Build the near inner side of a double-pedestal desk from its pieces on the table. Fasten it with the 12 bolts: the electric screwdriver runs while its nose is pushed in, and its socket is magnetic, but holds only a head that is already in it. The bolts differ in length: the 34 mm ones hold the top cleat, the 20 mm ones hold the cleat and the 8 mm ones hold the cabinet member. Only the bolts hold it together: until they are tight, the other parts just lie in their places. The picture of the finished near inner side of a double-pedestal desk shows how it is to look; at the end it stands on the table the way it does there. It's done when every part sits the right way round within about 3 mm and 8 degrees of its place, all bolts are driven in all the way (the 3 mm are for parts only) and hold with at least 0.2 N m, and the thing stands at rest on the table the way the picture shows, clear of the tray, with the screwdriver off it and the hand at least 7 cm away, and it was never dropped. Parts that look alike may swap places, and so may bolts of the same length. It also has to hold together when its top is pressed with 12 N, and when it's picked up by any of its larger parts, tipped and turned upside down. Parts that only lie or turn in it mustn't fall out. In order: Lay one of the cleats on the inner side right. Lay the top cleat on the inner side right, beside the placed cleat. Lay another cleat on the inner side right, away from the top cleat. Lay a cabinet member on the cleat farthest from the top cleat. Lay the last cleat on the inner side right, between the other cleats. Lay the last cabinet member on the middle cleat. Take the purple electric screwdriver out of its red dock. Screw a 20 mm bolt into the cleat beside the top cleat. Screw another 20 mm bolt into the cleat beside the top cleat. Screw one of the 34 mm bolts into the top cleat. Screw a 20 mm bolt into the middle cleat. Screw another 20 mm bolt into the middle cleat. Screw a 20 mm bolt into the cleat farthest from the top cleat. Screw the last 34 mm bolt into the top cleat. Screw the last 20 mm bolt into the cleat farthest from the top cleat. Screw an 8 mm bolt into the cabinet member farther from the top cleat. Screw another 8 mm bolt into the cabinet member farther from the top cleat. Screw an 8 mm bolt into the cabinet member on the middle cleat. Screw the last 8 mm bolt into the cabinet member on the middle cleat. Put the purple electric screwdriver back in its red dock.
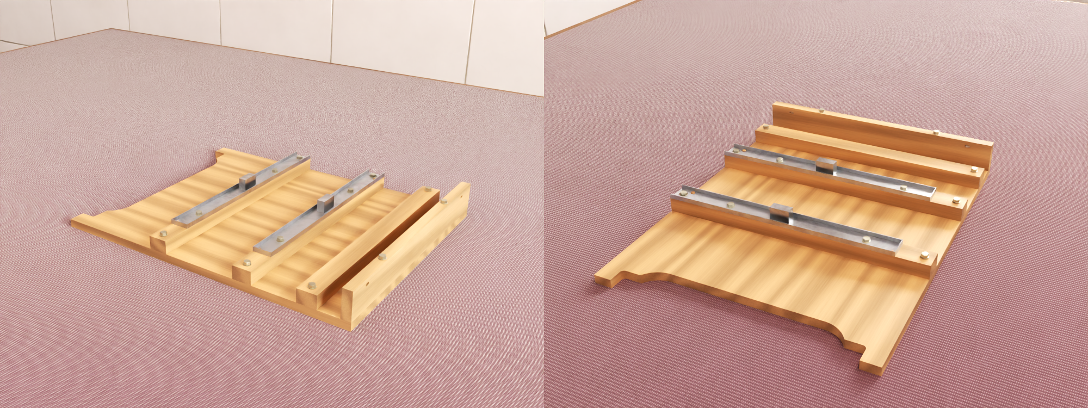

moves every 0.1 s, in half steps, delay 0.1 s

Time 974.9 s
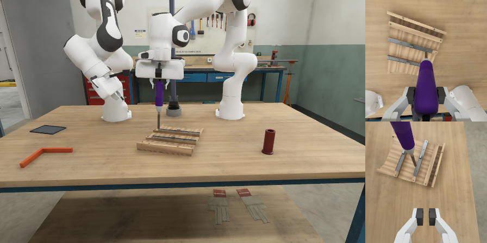C520 R439554462557582501502500400009e401442557 L477546475498600500400498496033e562448546

R485494499 L484520503501500496500
R496498499 L494512502
L500504500
hold
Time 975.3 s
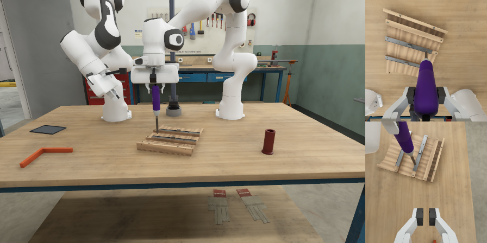C520 R437553462555583501503500400009e401442558 L475550476500600500400500496033e560449543

R500500500
hold
hold
hold
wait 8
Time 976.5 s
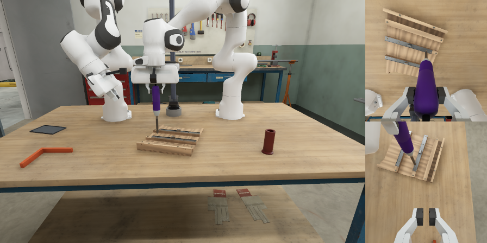C520 R437553462555583501503500400009e401442558 L475550476499600500400499496033e560449544

hold
hold
hold
hold
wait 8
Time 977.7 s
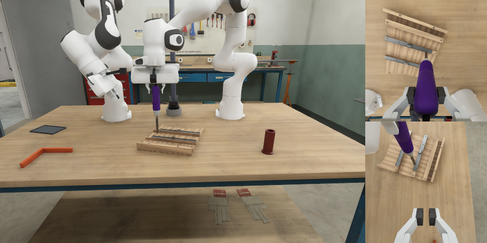C520 R437553462555583501503500400009e401442558 L475550476499600500400499496033e560449544

hold
hold
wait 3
L497500499
L497502499
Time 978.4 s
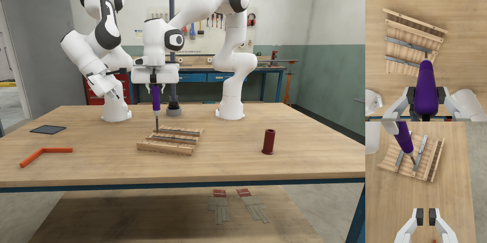C520 R437553462555583501503500400009e401442558 L475550476499600500400499496033e560449543

L497504499
L499506498
L502508499
L502510499
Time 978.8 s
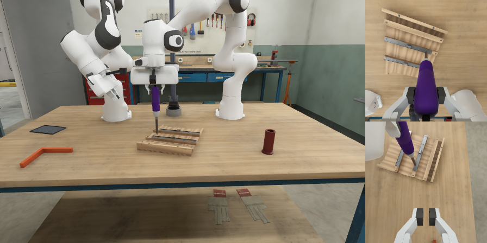C520 R437553462555583501503500400009e401442558 L474551475499600500400499496033e560450542

L500508500
L500508500
L500506500
L500506500
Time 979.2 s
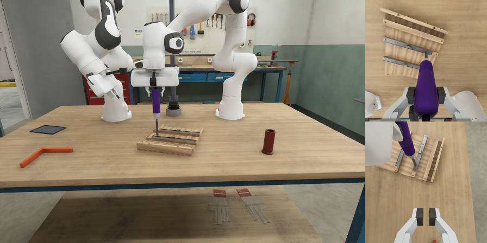C520 R437553462555583501503500400009e401442558 L475553475499600500400500496033e560450541

L498504501
hold
L500500500
hold
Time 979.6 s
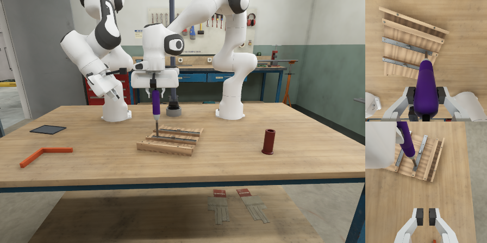C520 R437553462555583501503500400009e401442558 L474554475500600500400500496033e559450541

hold
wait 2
Le494500506
hold
hold
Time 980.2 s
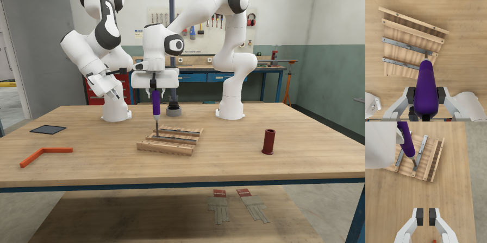C520 R437553462555583501503500400009e401442558 L474554475500600500400500496033e559450542

hold
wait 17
L500500500
L500502500
L500504500
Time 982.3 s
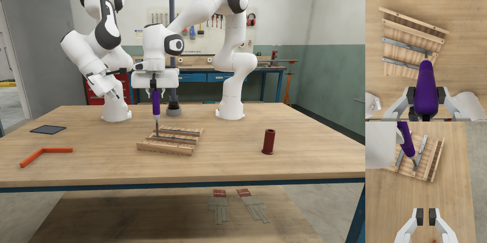C520 R437553462555583501503500400009e401442558 L475554475500600500400500496033e559450542

L500506500
L498508501
L499510503
L501510502
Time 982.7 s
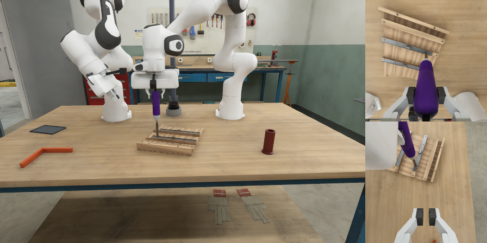C520 R437553462555583501503500400009e401442558 L474555475500600500400500496033e558450541

L501510502
hold
L501508502
hold
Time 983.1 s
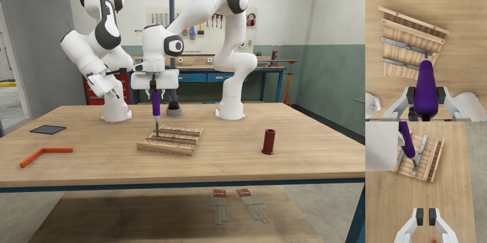C520 R437553462555583501503500400009e401442558 L474556475500600500400500496033e558450541

L503510501
hold
hold
L500508500
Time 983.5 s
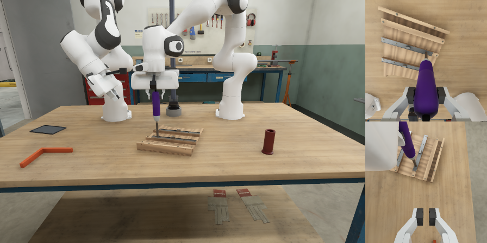C520 R437553462555583501503500400009e401442558 L474556475500600500400500496033e558450541

L500510500
hold
hold
hold
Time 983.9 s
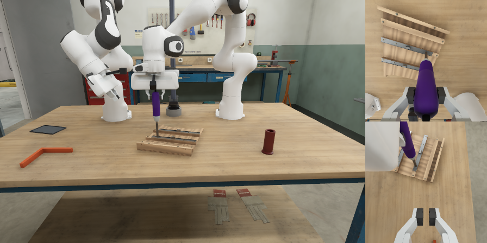C520 R437553462555583501503500400009e401442558 L474556475500600500400500496033e558451541

L501510502
hold
hold
hold
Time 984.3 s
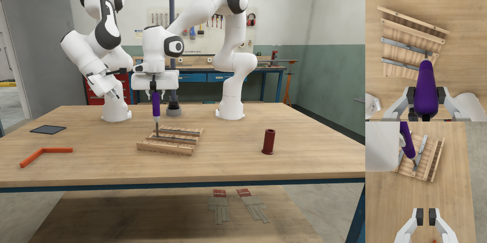C520 R437553462555583501503500400009e401442558 L474556475500600500400500496033e558451541

hold
hold
L503510501
hold
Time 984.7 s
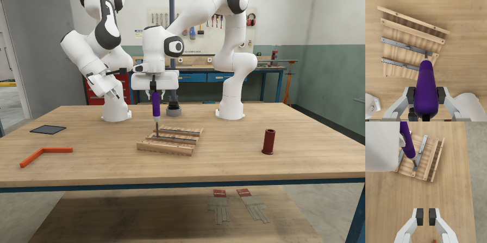C520 R437553462555583501503500400009e401442558 L474556475500600500400500496033e558451541

L501510502
hold
hold
hold
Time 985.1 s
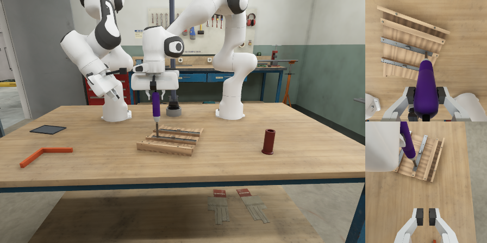C520 R437553462555583501503500400009e401442558 L474556475500600500400500496033e558451541

hold
hold
hold
hold
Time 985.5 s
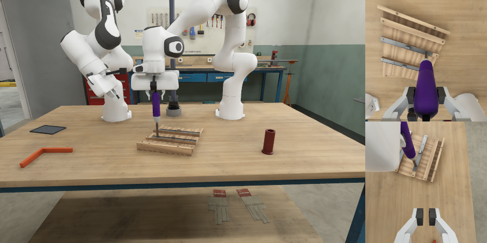C520 R437553462555583501503500400009e401442558 L474557475500600500400500495033e558451541

hold
hold
hold
hold
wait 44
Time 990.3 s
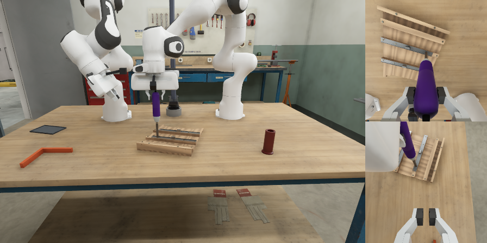C520 R437553462555583501503500400009e401442558 L474556475500600500400500496033e558451541

hold
hold
hold
hold
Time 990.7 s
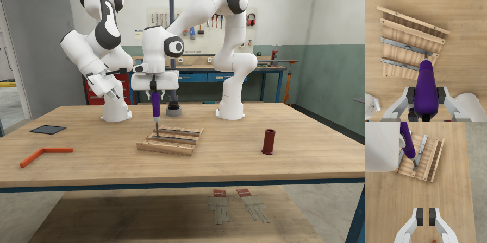C520 R437553462555583501503500400009e401442558 L474556475500600500400500496033e558451541

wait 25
L503506501
L503504501
L503502501
L506502504497502503500
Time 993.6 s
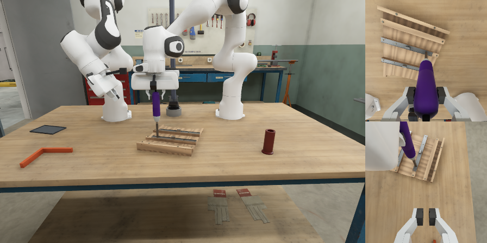C520 R437553462555583501503500400009e401442558 L475556475499600500400499496033e558451541

L514500510494502508500
L525502517491500516500
L531504523488500521500
L537508528485500524500
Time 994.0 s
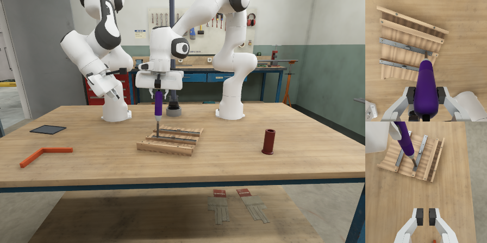C520 R437553462555583501503500400009e401442558 L479556478489599494401488497033e562447548

L538510529486500526500
L539514527486500526500
L534516526488500525500
L531514523488500521500
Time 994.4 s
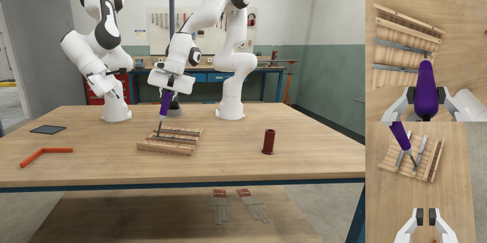C520 R437553462555583501503500400009e401442558 L487558484469593482405469500034e566444558

L527512518491500516500
L523510513494500513500
L521508512495500510500
L523500511496500508500
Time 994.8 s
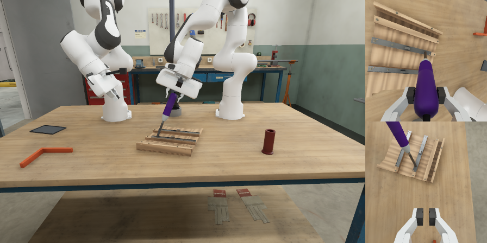C520 R437553462555583501503500400009e401442558 L492560487459588475409458502034e565444561

L525490511498500505500
L537478504499502503500
L551468495502504499500
L569462487503504497500
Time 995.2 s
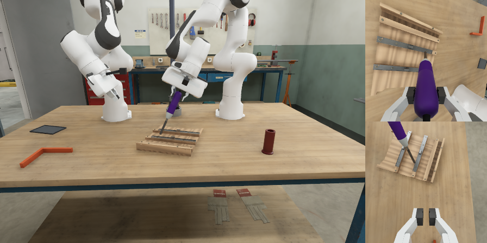C520 R437553462555583501503500400009e401442558 L500556488457587476410456504034e570443569

L583462482503504497500
L588460474503506497500
L590460467504506492500
L591460463505504490500
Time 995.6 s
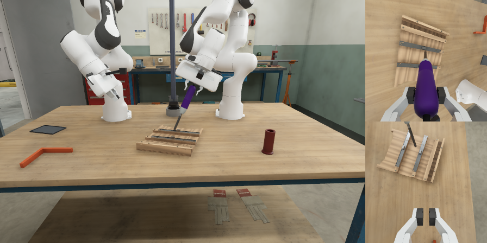C520 R437553462555583501503500400009e401442558 L515550484459589480409459506034e576443579

L591462458505502490500
L593466456504502488500
L592468454506502485500
L592472454506500485500
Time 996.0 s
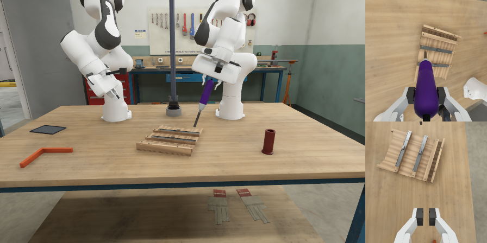C520 R437553462555583501503500400009e401442558 L537542474468594485405469507034e578444585

L592472454506498485500
L591474456506498485500
L589474457507498483500
L589476457507496485500
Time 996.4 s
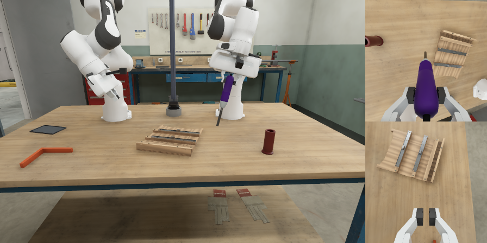C520 R437553462555583501503500400009e401442558 L556537466479597490402480505034e576443581

L589476453507496485500
L590478448507496485500
L589480446507496485500
L590484448506494485500
